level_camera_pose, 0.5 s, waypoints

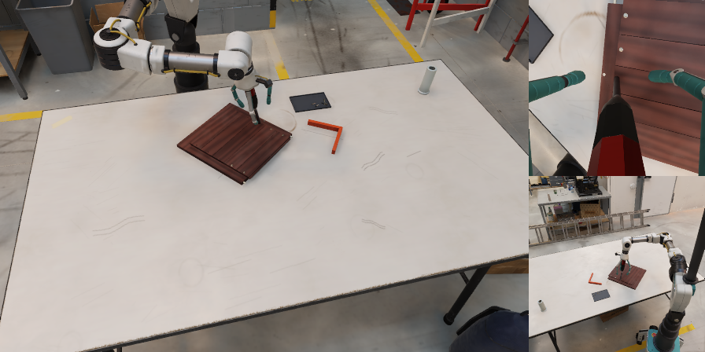R -23 922 1113, 16 96 21, -84 25 -49, 95, tips 0 -54 200, 47 27 199, -46 27 200. Base. Camera 1783, 1 76 66, 100 -1 0
R494730528516596521416525451095t500500500i500500500m500500500 B500500500

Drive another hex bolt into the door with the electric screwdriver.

R494731528516596521416525451047t500525468i478487468m521488469
